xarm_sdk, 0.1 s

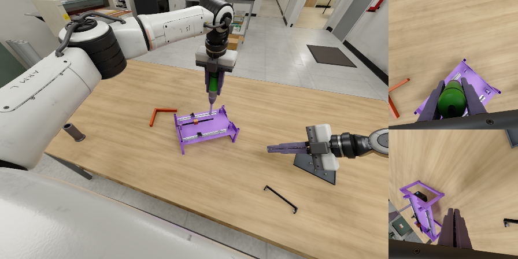R 495 -168 105, 17 70 -70, -75 -37 -55, 2. L 642 103 213, 21 -2 -98, -9 -100 0, 37. Base. Head 18 50. Camera 142 24 541, 61 20 -76, 32 -95 0
right.set_servo_cartesian([495.4, -168.0, 105.2, -141.6, 27.0, -43.8])
right.set_gripper_position(11)
left.set_servo_cartesian([642.1, 102.5, 213.1, -180.0, -12.0, -5.1])
left.set_gripper_position(244)
base.move(0.0, 0.0, 0.0)
head.move(18.4, 49.7)

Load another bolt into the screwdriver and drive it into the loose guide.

right.set_servo_cartesian([476.2, -129.1, 107.6, -139.4, 41.1, -51.3])
right.set_gripper_position(3)
left.set_servo_cartesian([641.9, 103.4, 207.4, -180.1, -11.8, -5.0])
left.set_gripper_position(0)
